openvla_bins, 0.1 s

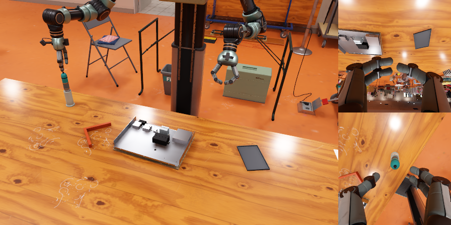R -533 -240 1364, -4 82 57, -19 -56 80, 65, tips 0 -41 145, 12 41 146, -12 40 146. L 237 -124 1197, -19 98 2, 95 19 -26, 7, tips 0 12 129, 12 -11 131, -12 -11 131. Base. Camera 827, 2 -82 -57

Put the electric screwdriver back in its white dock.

done
